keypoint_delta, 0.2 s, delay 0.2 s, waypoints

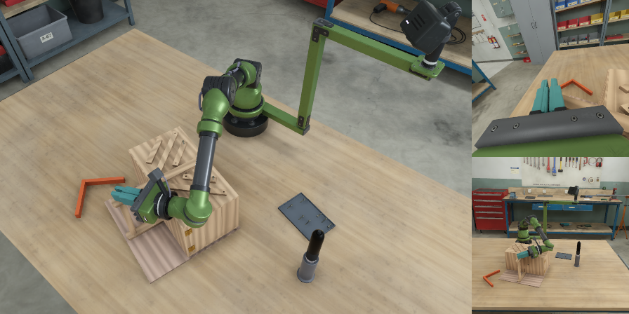R -291 777 550, -92 18 36, 36 0 93, 6. Camera 1745, 0 76 65, 100 0 0

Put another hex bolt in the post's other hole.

R500503500502499505497499494
